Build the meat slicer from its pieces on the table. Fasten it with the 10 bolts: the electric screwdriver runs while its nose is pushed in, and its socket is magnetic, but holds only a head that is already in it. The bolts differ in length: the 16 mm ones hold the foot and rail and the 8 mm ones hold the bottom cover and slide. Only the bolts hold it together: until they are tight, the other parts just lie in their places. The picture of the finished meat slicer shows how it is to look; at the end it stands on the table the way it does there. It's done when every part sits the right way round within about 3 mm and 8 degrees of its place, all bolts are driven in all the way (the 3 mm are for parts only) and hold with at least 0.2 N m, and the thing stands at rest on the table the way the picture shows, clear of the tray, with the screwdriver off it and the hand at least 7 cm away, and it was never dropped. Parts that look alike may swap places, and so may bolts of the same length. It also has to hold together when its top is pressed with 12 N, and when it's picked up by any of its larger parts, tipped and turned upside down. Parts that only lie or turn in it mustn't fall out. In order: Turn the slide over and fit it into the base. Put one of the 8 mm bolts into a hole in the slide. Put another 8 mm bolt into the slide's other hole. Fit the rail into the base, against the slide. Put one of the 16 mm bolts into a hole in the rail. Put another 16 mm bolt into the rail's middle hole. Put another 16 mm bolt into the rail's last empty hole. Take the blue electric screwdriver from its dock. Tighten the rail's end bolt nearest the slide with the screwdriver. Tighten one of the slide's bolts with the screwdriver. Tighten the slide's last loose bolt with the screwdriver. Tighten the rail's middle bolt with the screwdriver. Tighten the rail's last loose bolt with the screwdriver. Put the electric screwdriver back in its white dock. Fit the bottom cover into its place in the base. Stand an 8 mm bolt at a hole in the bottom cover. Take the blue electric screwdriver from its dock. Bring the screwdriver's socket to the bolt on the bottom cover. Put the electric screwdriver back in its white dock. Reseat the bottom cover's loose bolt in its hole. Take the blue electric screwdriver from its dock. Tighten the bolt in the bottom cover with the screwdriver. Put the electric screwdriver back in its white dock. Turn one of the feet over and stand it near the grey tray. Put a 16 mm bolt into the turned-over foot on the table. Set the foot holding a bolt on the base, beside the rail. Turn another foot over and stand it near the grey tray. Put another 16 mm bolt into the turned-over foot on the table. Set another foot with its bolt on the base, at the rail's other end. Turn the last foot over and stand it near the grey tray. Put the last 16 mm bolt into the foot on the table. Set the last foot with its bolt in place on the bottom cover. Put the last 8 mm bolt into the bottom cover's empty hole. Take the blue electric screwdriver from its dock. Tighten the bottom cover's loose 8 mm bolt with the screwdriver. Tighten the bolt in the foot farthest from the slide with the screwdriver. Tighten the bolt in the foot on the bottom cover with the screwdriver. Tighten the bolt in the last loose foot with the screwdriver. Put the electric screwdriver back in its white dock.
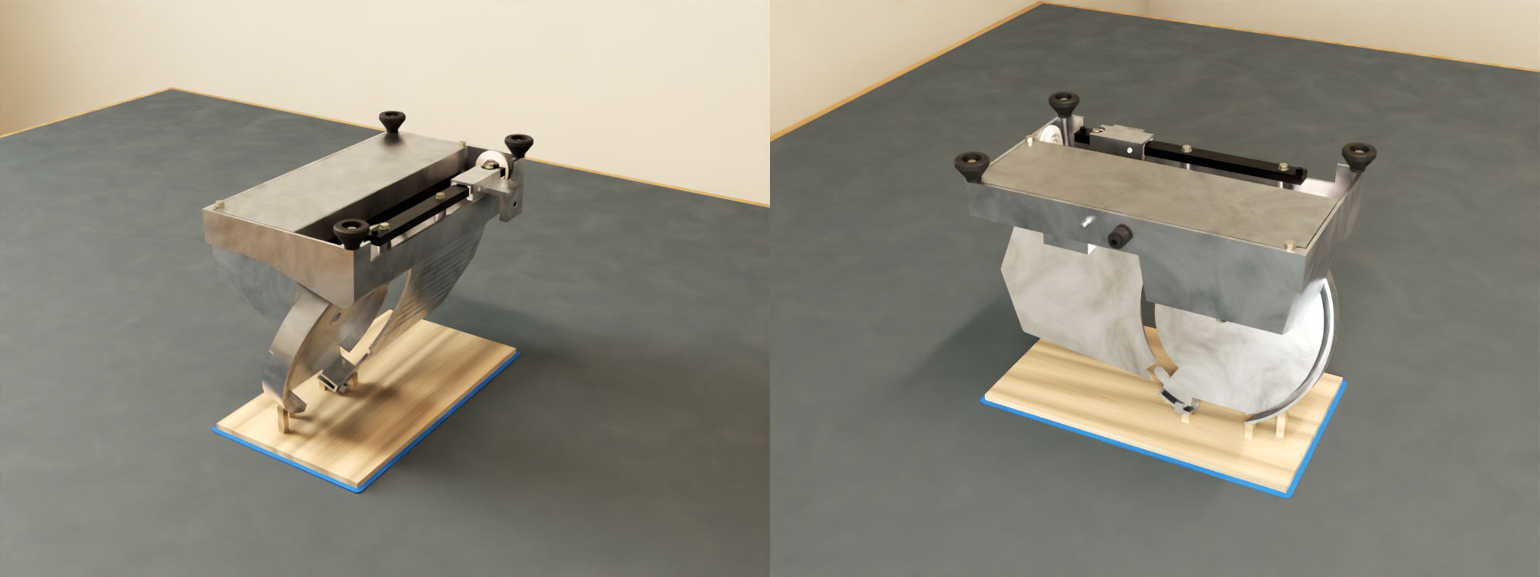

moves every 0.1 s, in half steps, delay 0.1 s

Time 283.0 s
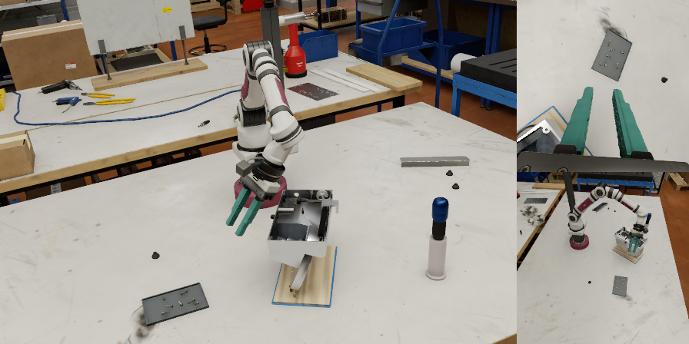C526 R470658493449586493441472576026

R426564505500494475500
R426564509496498477500
R427564512494500478500
R430564514493502480500
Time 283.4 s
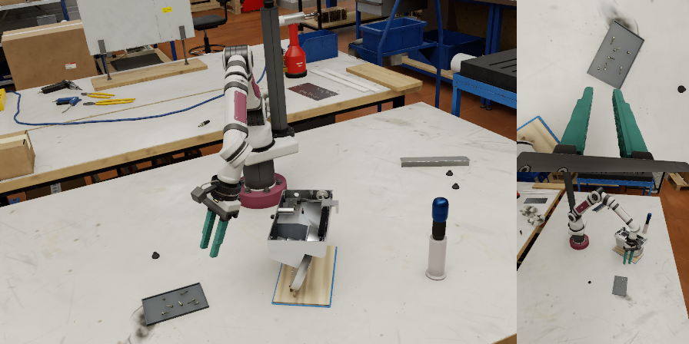C526 R454671494467594492434484574026

R432564515492502482500
R439564514492504486500
R452564512493504492500
R468558508496502495500
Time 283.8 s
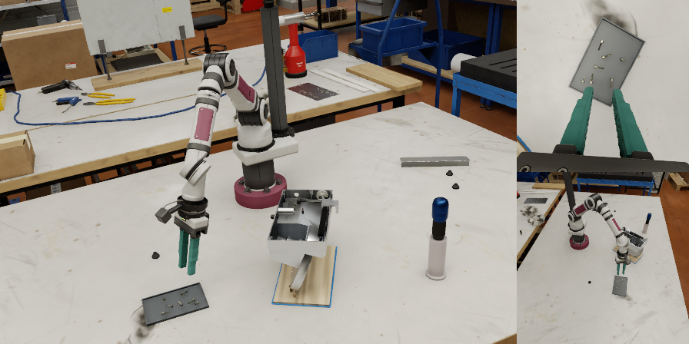C526 R440685496480597487434497575026

R480550503496502498500
R490536501
R497524501
hold
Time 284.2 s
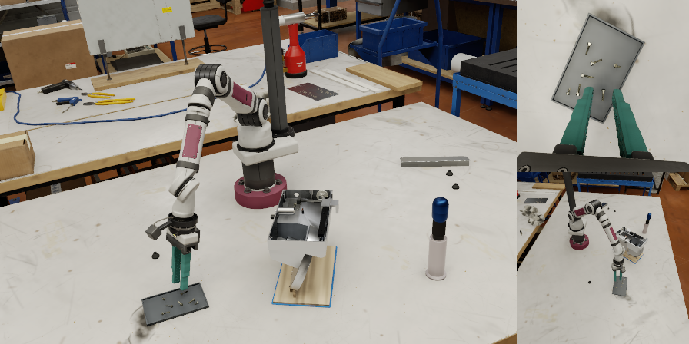C526 R435696497483597485436500576026

hold
R500500500
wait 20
R500502500
hold
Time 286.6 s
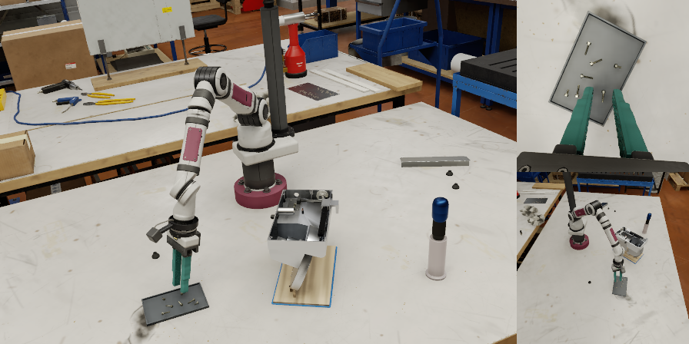C526 R435697497482597485436500576026

R498504499500500500487
R496508498
R496512498500498500500
R496516498
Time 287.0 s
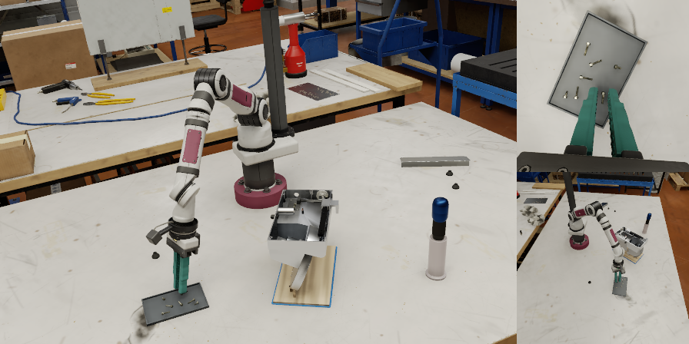C526 R435698497483597485435500576013

R496516498
R498514499
R500510500
R500506500
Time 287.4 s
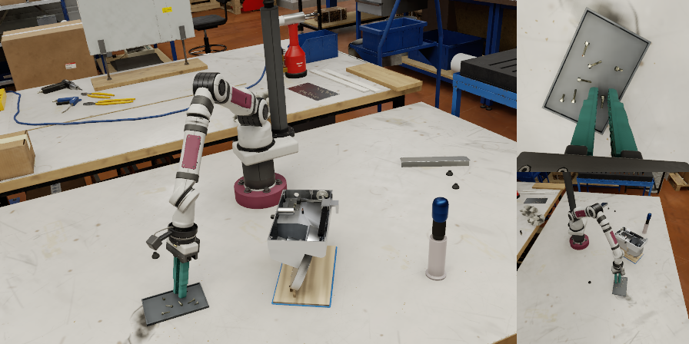C526 R434702497483597485435500576013

R500504500
hold
R498502499500500500487
hold
hold
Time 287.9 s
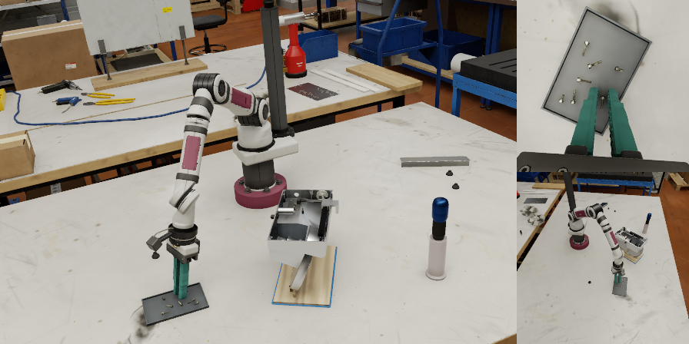C526 R434702497483597485435500576009

hold
hold
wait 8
R500498500
R500492500
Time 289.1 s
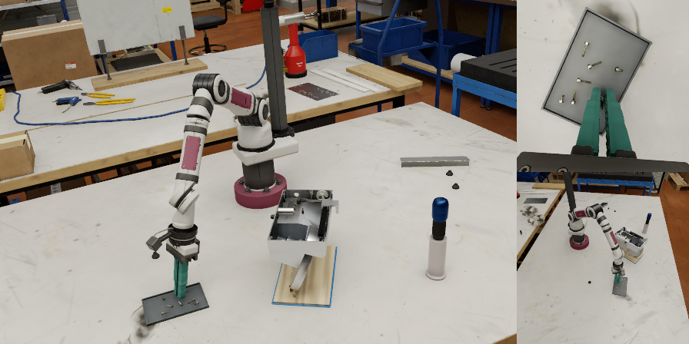C526 R434702497483597485435500576006

R502482501
R504474502500504500500
R508472502499510497500
R515476502500516496500
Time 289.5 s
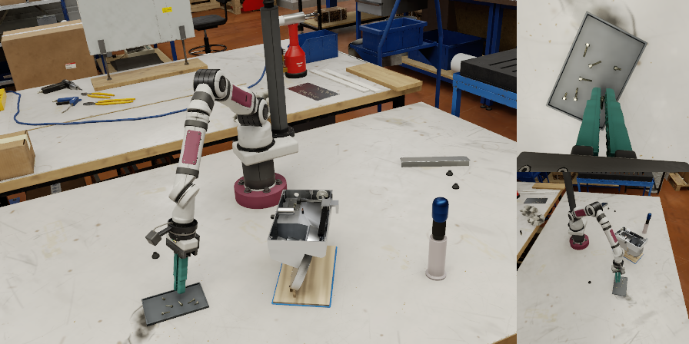C526 R435697497483597485438501578006

R521486503503524495500
R525494505503530495500
R528498504501534494500
R529500505501536494500
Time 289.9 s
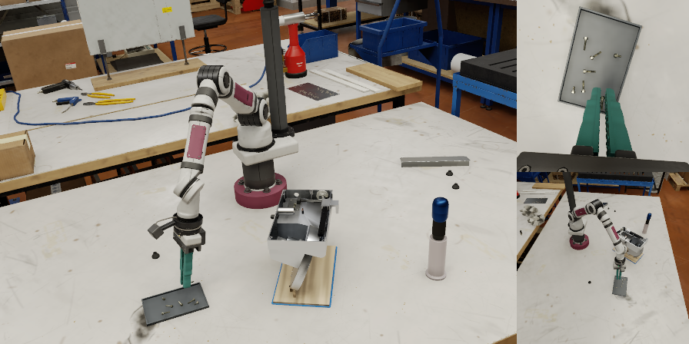C526 R439695498484598489453502588006

R528500507503536495500
R528500507503536495500
R527500506502536496500
R527500506504534497500
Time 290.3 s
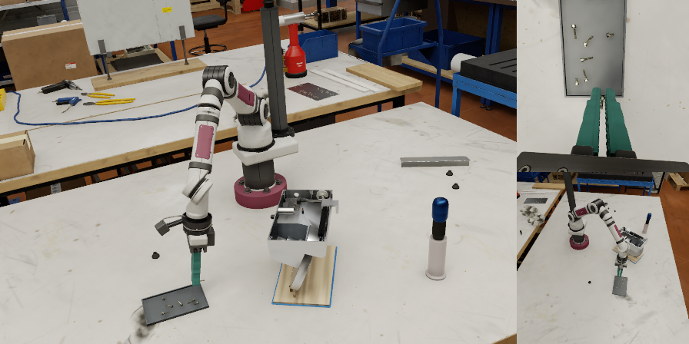C526 R446695499485599495482502598006

R527500508504534497500
R527500508503536499500
R527500508503536499500
R527498508503536499500
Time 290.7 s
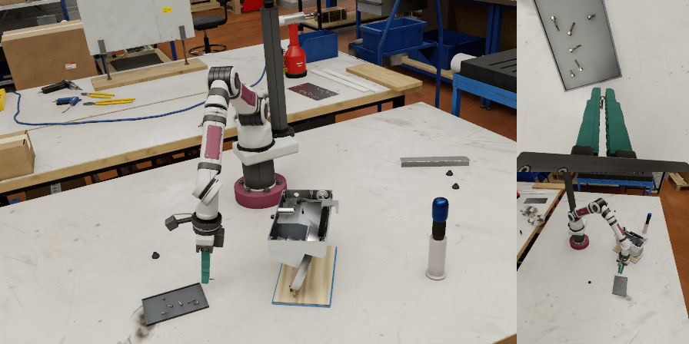C526 R452695500485599501509500600006

R527498508502536501500
R527498508502536501500
R526498510504536502500
R526496510504534502500
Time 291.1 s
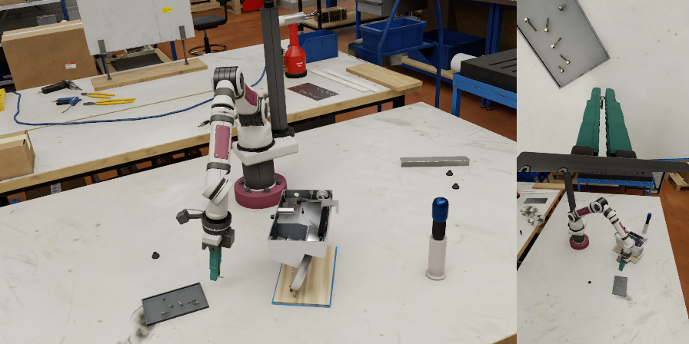C526 R458694502485599507535499594006

R525496509503534504500
R526496510503536504500
R526498510503536504500
R525500509503534504500
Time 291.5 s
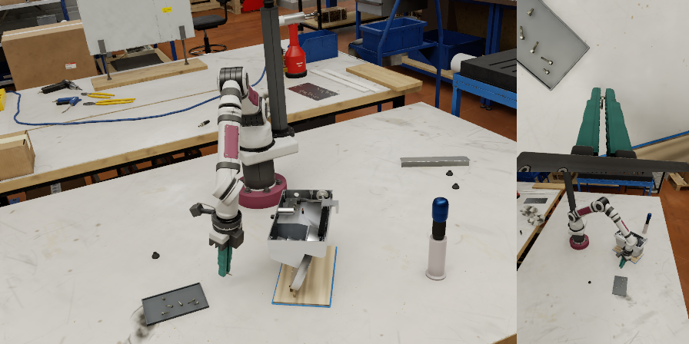C526 R462693504484598512556499583006

R523506508503530504500
R517514507503524504500
R511524504501516503500
R507530504499508502500
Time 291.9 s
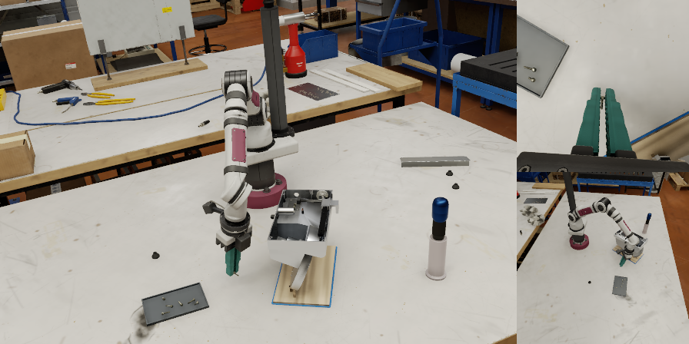C526 R466696505484597517572500569006

R504532502500504500500
R502528501
R500518500498500499500
R500510500
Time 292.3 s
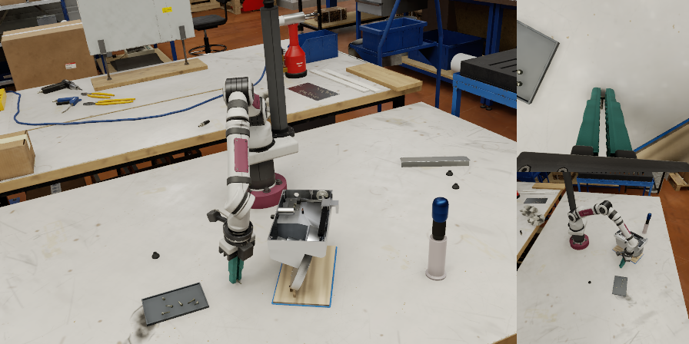C526 R467702506484597517574500567006

R500506500
hold
R500502500
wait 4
R500502500500500500520
hold
hold
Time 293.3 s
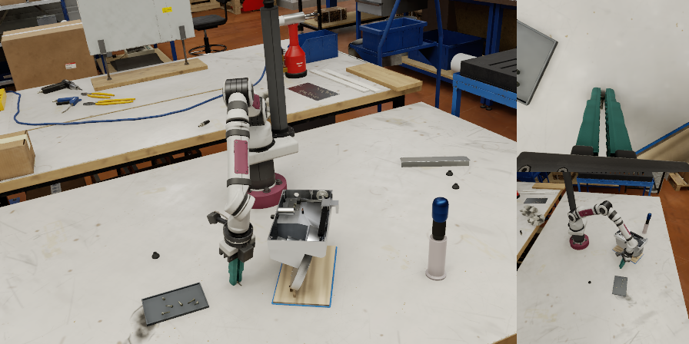C526 R467703505485597516574500567006

hold
hold
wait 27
R502500501
R502494501
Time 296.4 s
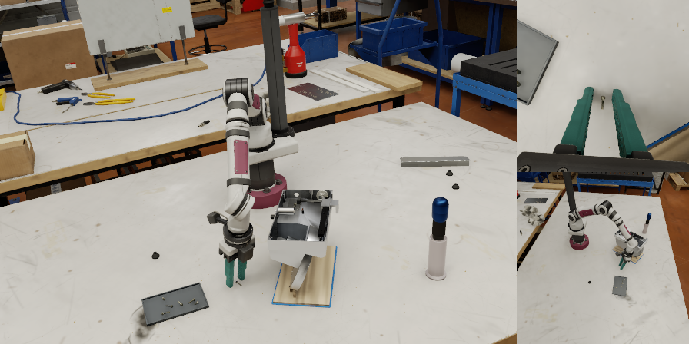C526 R467703505485597516574500567026

R500486500
R501476498498500499500
R503468499496498495500
R503464499493498492500
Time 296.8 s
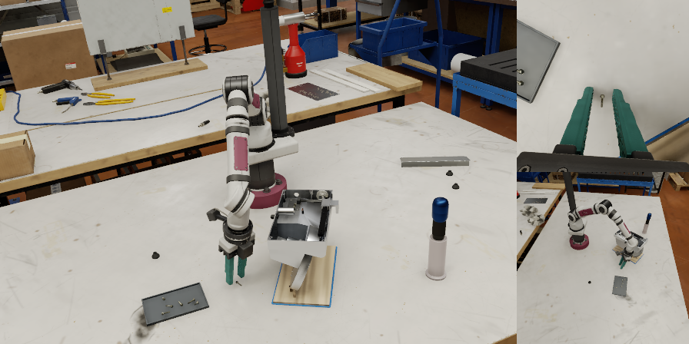C526 R467700505485598516574501567026

R500464500489498487500
R498468499484496484500
R498482499484496484500
R500500500486496488500
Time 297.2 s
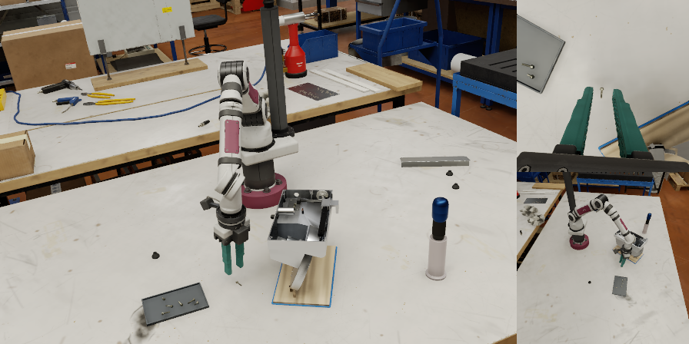C526 R468692505493600507572500569026

R500514500490498492500
R499526502495500497500
R499528502498500499500
R500520500
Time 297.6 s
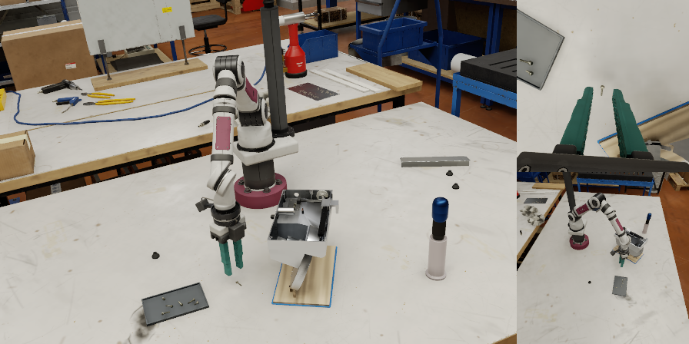C526 R468696505500600499571501570026

R500510500
R498504499
hold
hold
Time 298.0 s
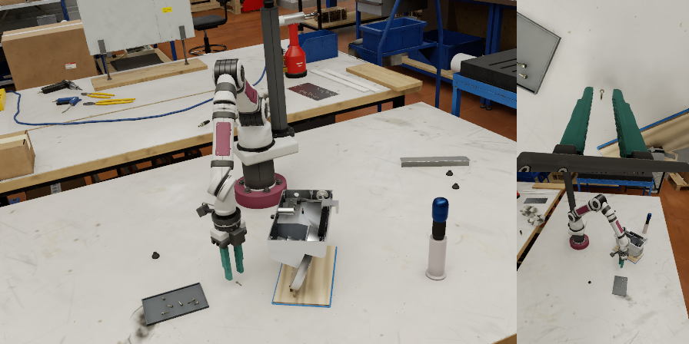C526 R467698505500600499571501570026

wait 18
R500502500
R500504500
R500506500498500499487
R502510501
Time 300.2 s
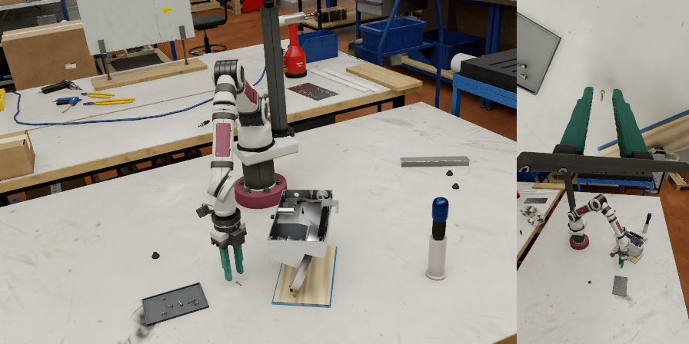C526 R467698505500600498571501570026

R502514501500502500500
R501516498
R499516497
R500514500
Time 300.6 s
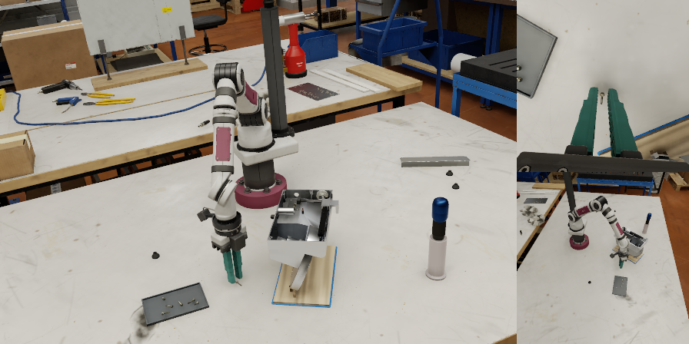C526 R468702505500600499572501570013

R500510500
R500506500
hold
hold
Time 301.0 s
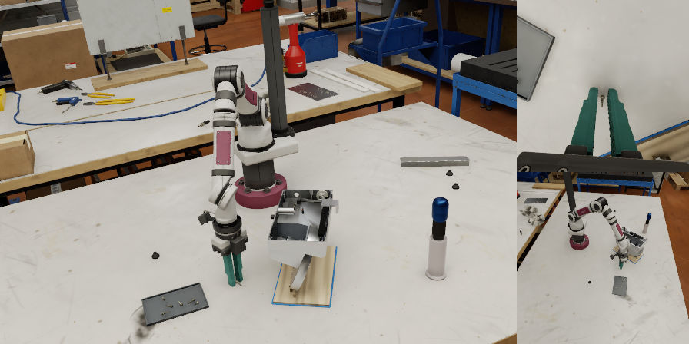C526 R468703505500600499572501570013

R500502500500500500487
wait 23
R498500499
R500498500
R500490500
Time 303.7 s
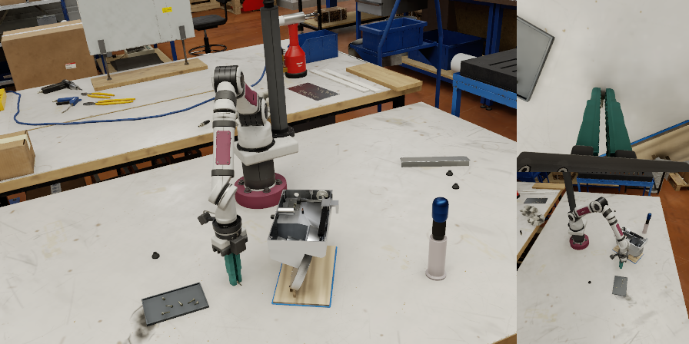C526 R468703505500600499572501570006

R501476498
R500462496499496502500
R504444489498492504500
R508428477494486506500
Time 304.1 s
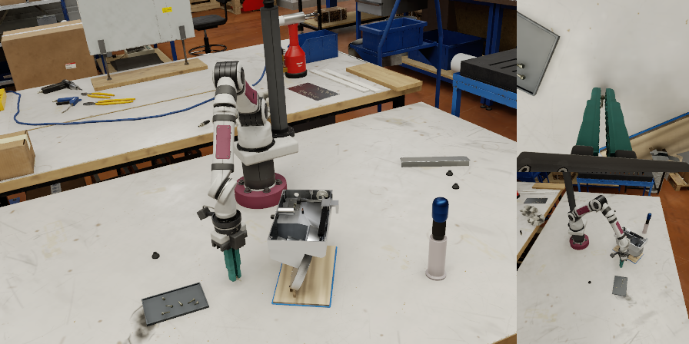C526 R468697504499600498570502571006

R513416468492480510500
R516412463492476514500
R519410462493474517500
R524410461494472519500
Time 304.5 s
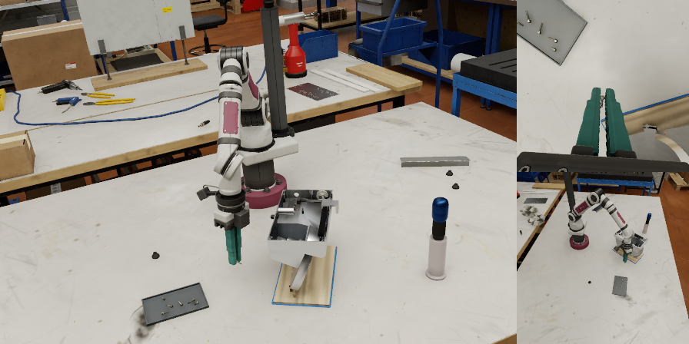C526 R470681498493599492560510579006

R525416463495472522500
R526422469498472524500
R528430474500472525500
R529440481503474527500
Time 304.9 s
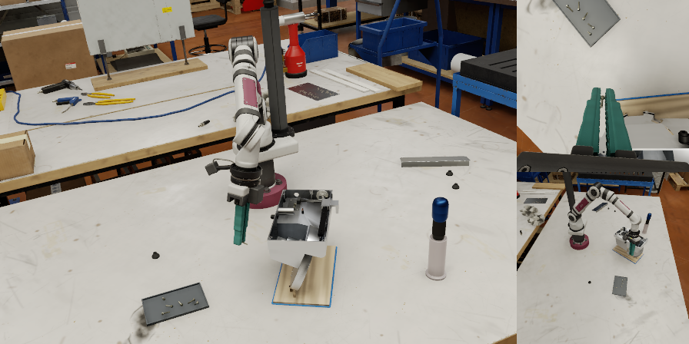C526 R476660490478596485537522590006

R528452490508476527500
R529462498510478528500
R528472504510480531500
R526480510512482532500
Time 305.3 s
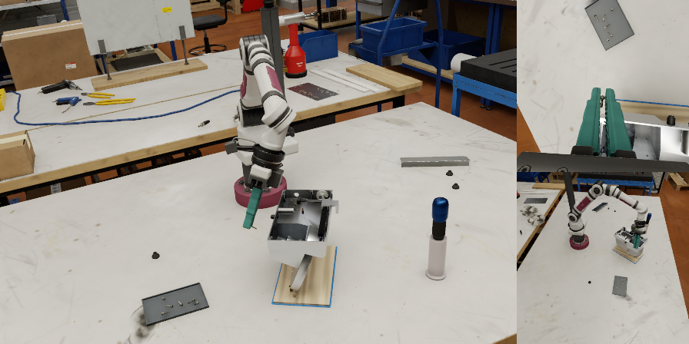C526 R482651489463592485518523596006

R525486514515484531500
R524490518515486531500
R525496521515488531500
R525498521517488532500
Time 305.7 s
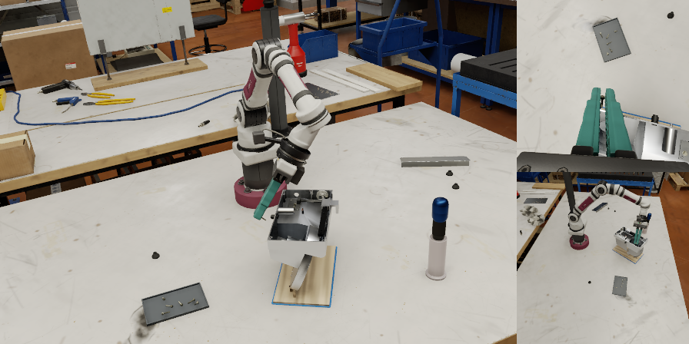C526 R488648493442580488500515599006

R525498521514488533500
R529498523513488535500
R531500522511488534500
R535500519508490534500
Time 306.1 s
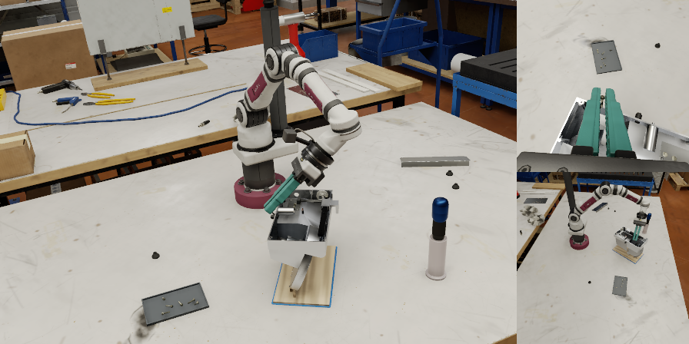C526 R493647497425565489488503599006

R540498518507490536500
R547498519506488535500
R554498518499486534500
R560498520495486534500
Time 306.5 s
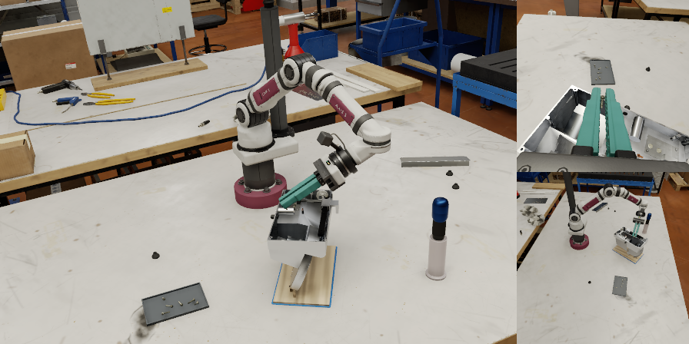C526 R502647502411543483479495598006

R568498522492488530500
R571500521489488528500
R564508517489488524500
R550518514491492516500
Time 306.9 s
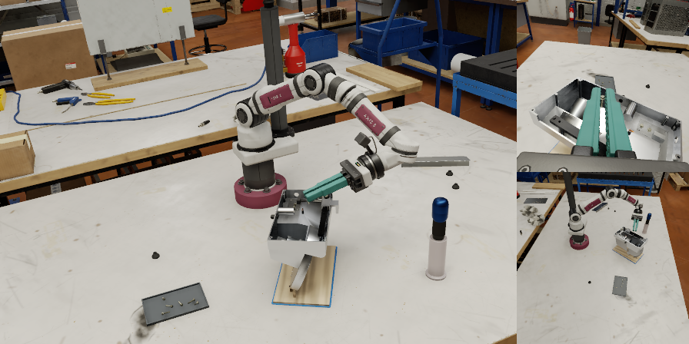C526 R517646506406521472471497596006

R530528508493496508500
R514530503496498503500
R504524500499498502500
R501516498
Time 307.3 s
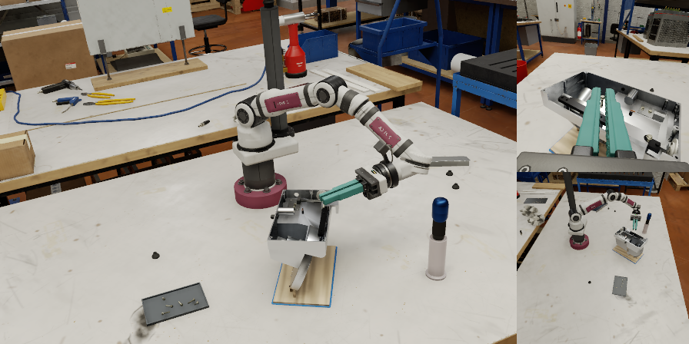C526 R523651508406515468468499595006

R498510499
hold
hold
hold
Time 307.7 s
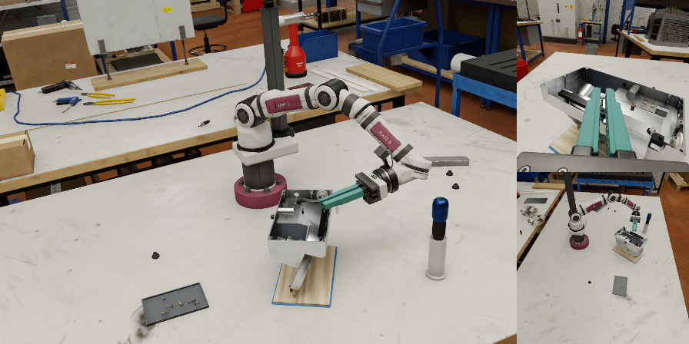C526 R523654507406514468467498595006

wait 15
R500502500
R500504500
R499506502
R499506502
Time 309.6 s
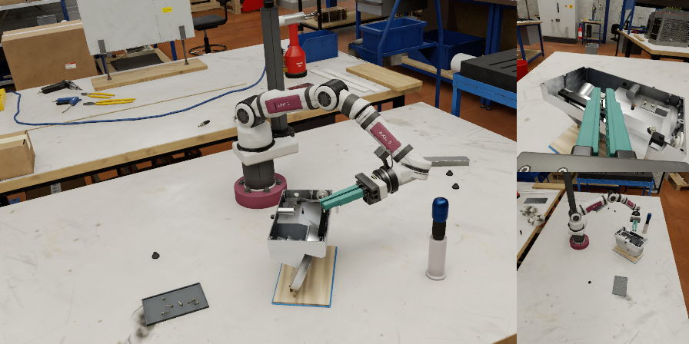C526 R522654507406514468467498595006

R499506502
R499506502
R500504500
R500504500
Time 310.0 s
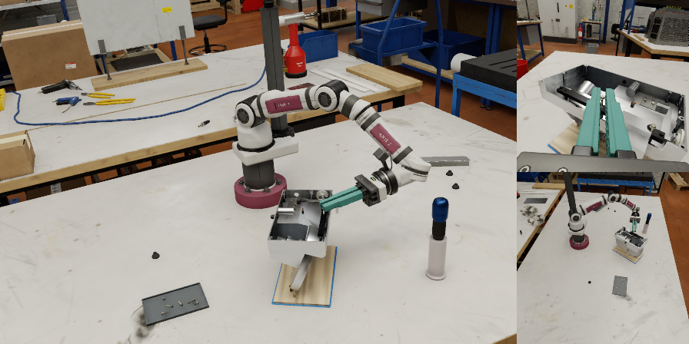C526 R522655508406514468467499595006

hold
hold
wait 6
R500502500
R500504500
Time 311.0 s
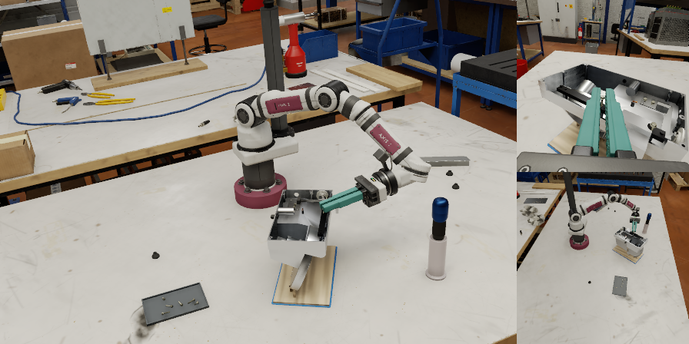C526 R522656508406514468467498595006

R502506501
R502506501
R500506500
R500504500
